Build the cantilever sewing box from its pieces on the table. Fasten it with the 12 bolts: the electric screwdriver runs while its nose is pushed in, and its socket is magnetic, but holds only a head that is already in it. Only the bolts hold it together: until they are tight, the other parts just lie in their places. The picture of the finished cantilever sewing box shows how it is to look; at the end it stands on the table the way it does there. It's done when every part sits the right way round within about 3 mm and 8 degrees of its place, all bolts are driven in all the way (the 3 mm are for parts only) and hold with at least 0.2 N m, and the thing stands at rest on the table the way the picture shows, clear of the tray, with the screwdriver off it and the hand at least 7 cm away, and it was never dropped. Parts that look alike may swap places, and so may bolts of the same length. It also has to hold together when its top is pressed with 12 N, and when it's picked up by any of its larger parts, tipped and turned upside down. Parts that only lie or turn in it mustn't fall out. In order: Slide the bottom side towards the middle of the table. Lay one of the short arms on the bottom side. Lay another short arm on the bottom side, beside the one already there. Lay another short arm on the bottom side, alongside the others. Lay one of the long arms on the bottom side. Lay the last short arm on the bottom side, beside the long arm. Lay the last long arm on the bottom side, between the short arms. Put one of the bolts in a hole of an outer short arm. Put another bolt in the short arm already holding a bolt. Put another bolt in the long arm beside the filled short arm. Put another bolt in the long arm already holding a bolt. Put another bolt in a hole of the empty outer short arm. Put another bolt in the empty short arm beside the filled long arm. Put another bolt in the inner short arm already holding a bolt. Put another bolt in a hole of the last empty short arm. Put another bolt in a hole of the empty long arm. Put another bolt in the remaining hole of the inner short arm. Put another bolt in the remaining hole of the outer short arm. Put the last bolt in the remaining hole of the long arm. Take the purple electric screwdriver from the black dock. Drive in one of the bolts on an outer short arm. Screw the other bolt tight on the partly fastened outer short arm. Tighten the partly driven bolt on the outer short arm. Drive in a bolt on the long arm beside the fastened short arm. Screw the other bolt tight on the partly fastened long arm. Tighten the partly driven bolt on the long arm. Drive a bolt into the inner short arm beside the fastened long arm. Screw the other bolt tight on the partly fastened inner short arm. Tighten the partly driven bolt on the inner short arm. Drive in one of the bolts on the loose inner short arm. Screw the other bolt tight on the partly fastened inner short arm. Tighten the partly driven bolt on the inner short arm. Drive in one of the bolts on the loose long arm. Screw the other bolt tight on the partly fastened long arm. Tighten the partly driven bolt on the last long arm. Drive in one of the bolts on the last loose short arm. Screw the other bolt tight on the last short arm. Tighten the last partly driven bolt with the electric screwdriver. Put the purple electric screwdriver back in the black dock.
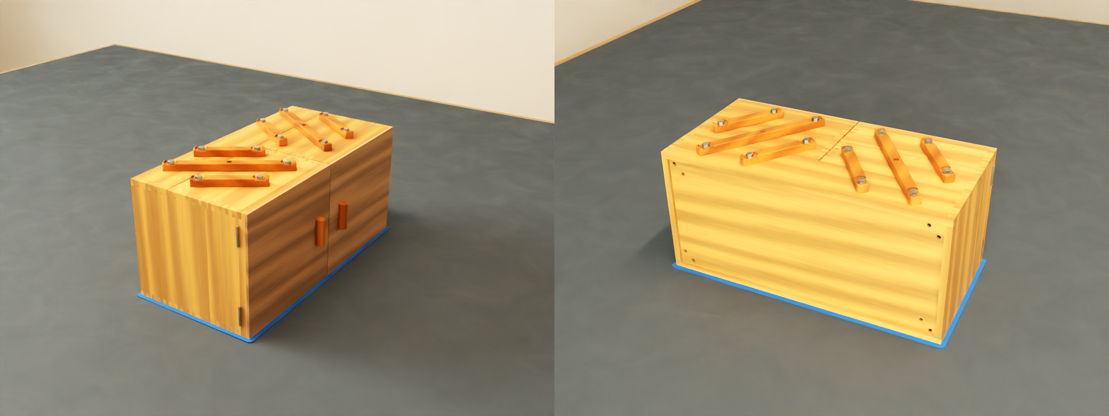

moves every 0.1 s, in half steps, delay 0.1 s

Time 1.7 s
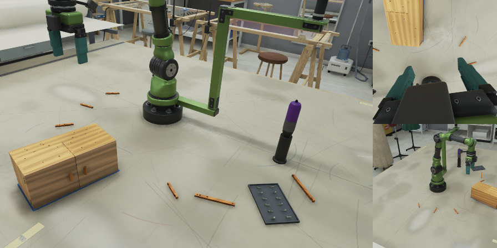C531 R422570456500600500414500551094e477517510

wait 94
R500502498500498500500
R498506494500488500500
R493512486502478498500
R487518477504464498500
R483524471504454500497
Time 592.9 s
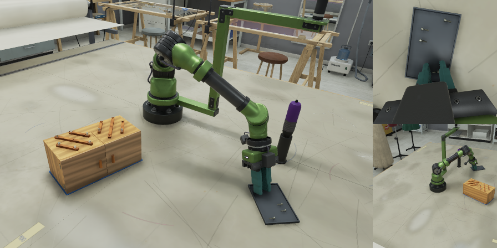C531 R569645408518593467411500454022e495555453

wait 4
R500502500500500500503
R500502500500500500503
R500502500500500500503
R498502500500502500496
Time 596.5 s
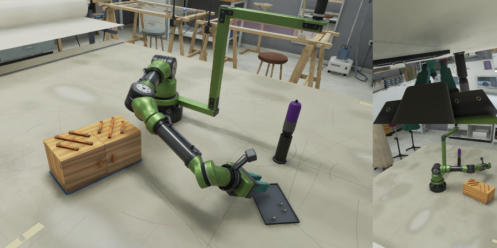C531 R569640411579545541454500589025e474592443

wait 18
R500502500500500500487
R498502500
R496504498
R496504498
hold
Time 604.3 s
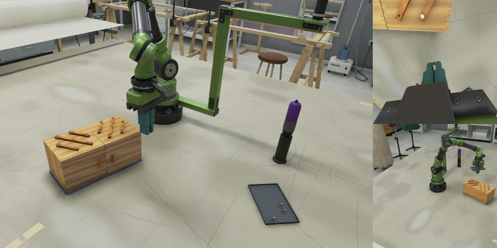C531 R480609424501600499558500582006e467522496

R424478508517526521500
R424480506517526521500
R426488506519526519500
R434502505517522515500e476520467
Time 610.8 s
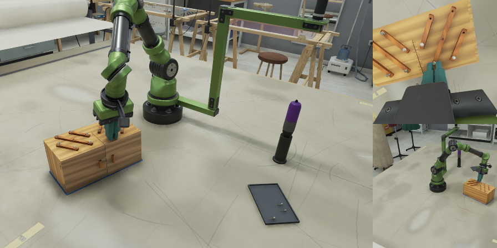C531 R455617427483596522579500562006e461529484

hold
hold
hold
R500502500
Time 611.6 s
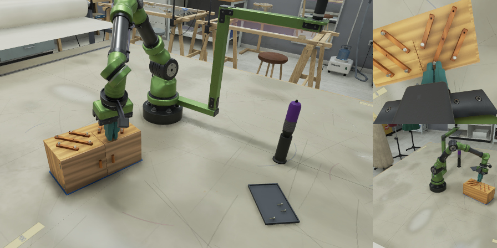C531 R455617426483596522579500561006e461529484

hold
hold
hold
hold
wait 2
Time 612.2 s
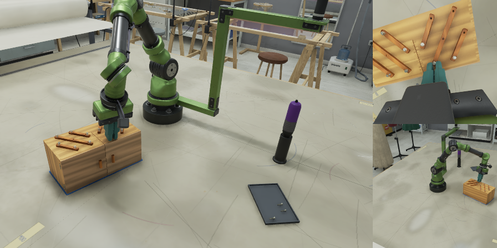C531 R455617426483596522579500561006e461529484

hold
R498502498500500500515
R498500498500500500506
hold
hold
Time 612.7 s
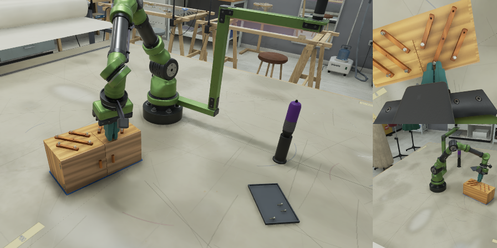C531 R455617426483596523579499561006e461529484

hold
hold
hold
hold
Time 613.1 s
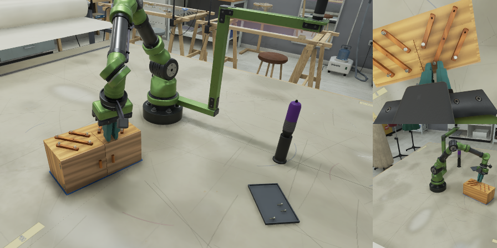C531 R455617426483596522579500561012e461529484

hold
hold
hold
hold
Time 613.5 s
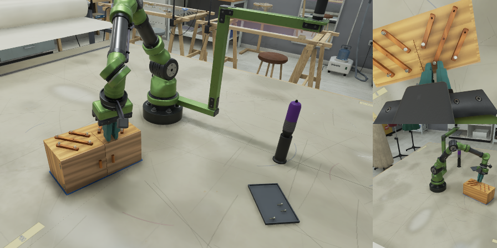C531 R455617426483596522579500561012e461529484

hold
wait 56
R500494502
R500480502
R504462500500496500500
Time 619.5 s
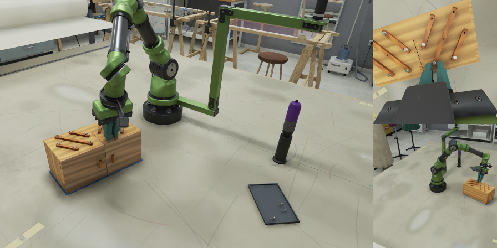C531 R455616427483596522579500562012e461529484

R518444497500488500500
R534440492500478502505
R551460485500468502500e518492503
R563488481502462500504
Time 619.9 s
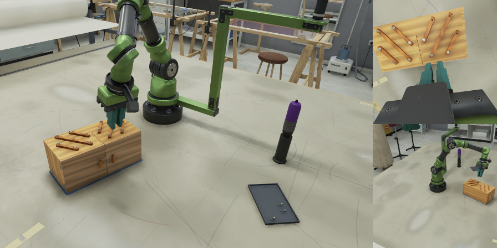C531 R460605425480596520571501570012e465526487

R565512479502458500500
R565520475502458502500
R567520475500458502500
R571518474500458502500
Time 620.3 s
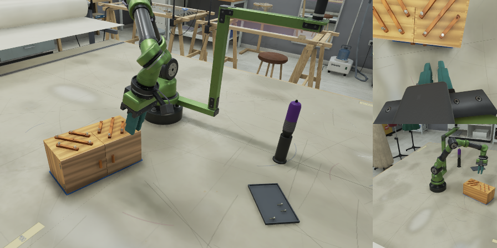C531 R474607420474595514547500588016e468527484

R571520478500458500500
R571520478500458500504
R569520478500458502500e515516471
R569518476500458502505
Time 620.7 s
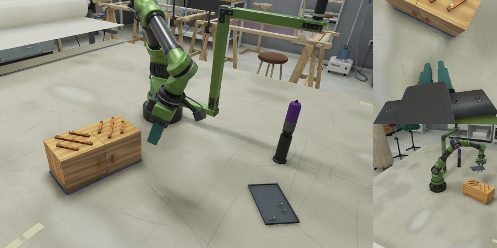C531 R489611416470595505517500599016e472529478

R569518476500458500500
R571518476500458500500
R571516476498458502500
R571516476498458502503
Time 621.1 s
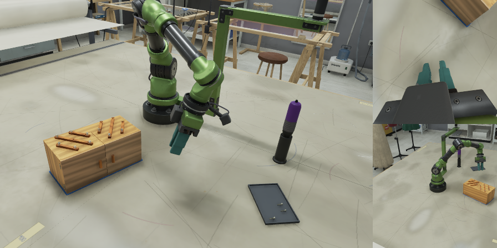C531 R504615411468595496486500599021e477533472

R573518476500458500500
R575520474500458500500e526526469
R573522474498458500500
R569520474498460500503
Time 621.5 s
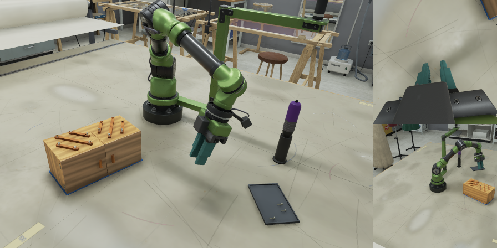C531 R520619405470594486456500590024e483538465

R569518478498460500500
R571518480498458502500
R571516480498458502500
R571516478500458500500
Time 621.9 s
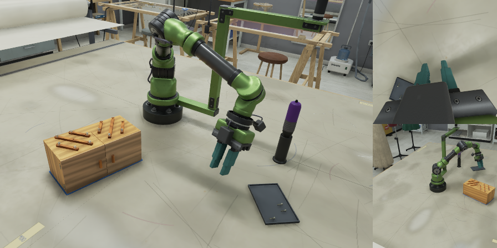C531 R535623401475594476431500572027e491543461

R573516478500458500500e527532479
R575516478498458500504
R575516480498458500500
R573516480498458500505
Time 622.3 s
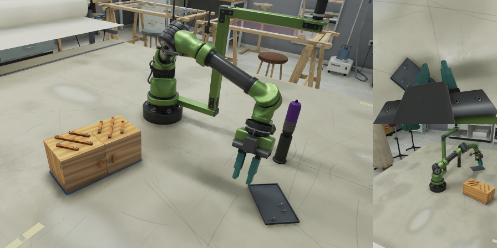C531 R550626396483594469412500548027e498550457

R573520480498458500500
R573522480498458498500
R575522482498458498500
R573524484498460500503
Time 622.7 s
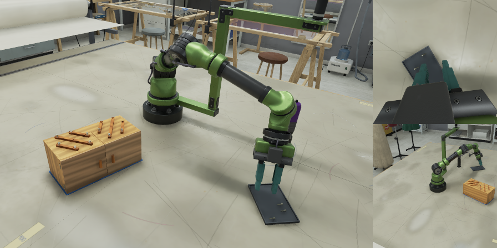C531 R566631392494593465402500518032e506557454

R567534485498462500500
R555542485498468498500
R536544490498480498500e515542489
R518536495498490498500
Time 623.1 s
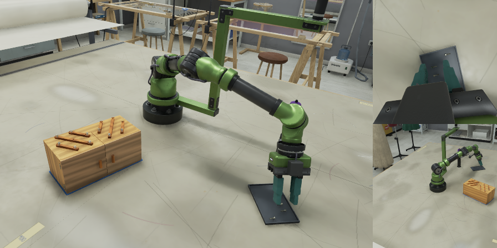C531 R579638389503593463400500493035e514566452

R504520498
R500506500500500500500
hold
hold
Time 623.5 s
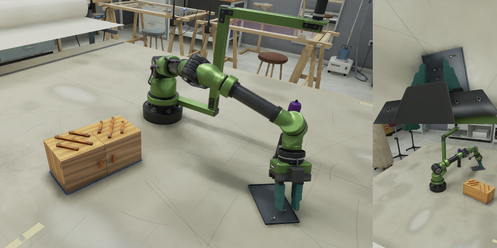C531 R580642389504593463400500490035e515570451

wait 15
R500500500500498500496
R498502498
R498504496500498500500
R498504498500498500500
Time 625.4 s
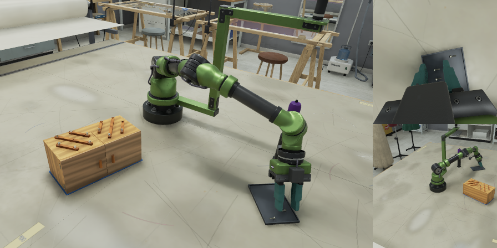C531 R580642388504593463401500489035e515570451

R498504498500498500506
R500502498500500500506
R500504498500500500506
R500504500500500500506
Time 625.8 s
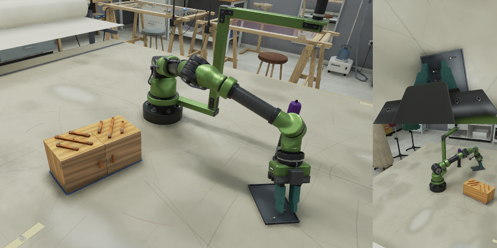C531 R580643388504593463401500489026e514571451

R500506500500500500506
R500506500500500500508
R500506500
R500506500
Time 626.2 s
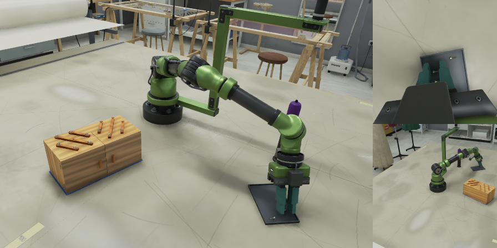C531 R580644388504593463401500489021e515571451

R500506500
R500504500
R500504500
R500504500
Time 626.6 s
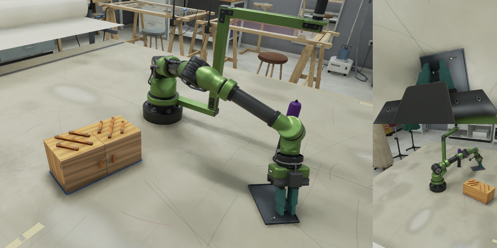C531 R580645388504593463401500489021e515572451

R500504500500500500496
hold
hold
R502504500500500500496
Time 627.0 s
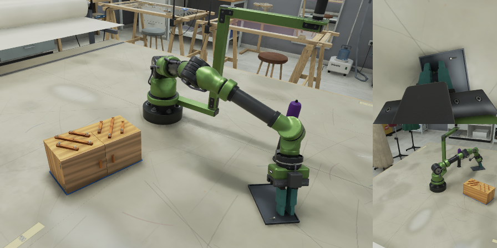C531 R580645388504593463401500489017e515572451

hold
R500504502500500500496
hold
hold
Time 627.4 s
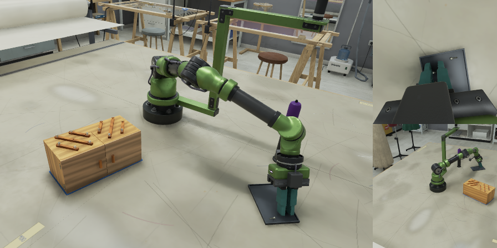C531 R580645388504593462401500489014e515572451

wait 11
R500498502502496500500
R500486504502488500500
R498478506500472500500
R499480512500454500500
